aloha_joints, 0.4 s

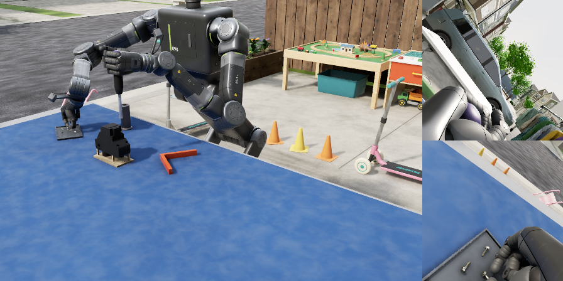R joints 68 30 -84 83 51 -113 150, 486 -252 771, 0 0 -100, -16 -99 0, 0, tips 18 36 107, 19 57 108, 7 43 74, -10 40 66, -21 39 60. L joints 31 22 -24 123 -3 -42 121, 551 88 1131, 58 -80 13, -80 -59 -11, 0, tips 36 -63 103, 20 -36 70, 6 -34 70, -9 -31 65, -22 -31 60. Torso joints 270. Base. Camera 1397 1328 1423, -69 -62 -38, -66 75 0
[0.536, 0.376, -0.417, 2.142, -0.051, -0.731, 2.106, 0.00, 0.036, -0.063, 0.103, 0.020, -0.036, 0.070, 0.006, -0.034, 0.070, -0.009, -0.031, 0.065, -0.022, -0.031, 0.060, 1.182, 0.531, -1.460, 1.443, 0.886, -1.974, 2.613, 0.00, 0.018, 0.036, 0.107, 0.019, 0.057, 0.108, 0.007, 0.043, 0.074, -0.010, 0.040, 0.066, -0.021, 0.039, 0.060, 0.270, 0.000, 0.000, 0.000]

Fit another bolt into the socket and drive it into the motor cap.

[0.540, 0.379, -0.420, 2.145, -0.047, -0.739, 2.103, 0.00, 0.035, -0.066, 0.102, 0.021, -0.045, 0.055, 0.006, -0.044, 0.061, -0.010, -0.042, 0.054, -0.022, -0.040, 0.049, 1.160, 0.509, -1.447, 1.390, 0.890, -1.971, 2.647, 0.00, 0.017, 0.037, 0.107, 0.018, 0.057, 0.108, 0.006, 0.044, 0.074, -0.010, 0.041, 0.066, -0.021, 0.039, 0.059, 0.271, 0.000, 0.000, 0.000]
